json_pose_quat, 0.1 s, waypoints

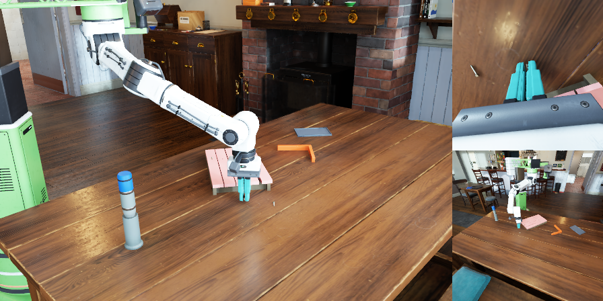R 771 -447 21, 0 1 -100, -97 23 0, 6. Base. Camera 640 -1607 625, 6 93 -36, 100 -8 -3
{"arm": {"position": [0.771, -0.447, 0.021], "rotation": [0.002, -0.619, 0.785, 0.003], "gripper": 0.006}, "base": [0.000, 0.000, 0.000]}

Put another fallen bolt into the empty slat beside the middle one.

{"arm": {"position": [0.758, -0.448, 0.027], "rotation": [0.001, -0.760, 0.650, 0.003], "gripper": 0.000}}
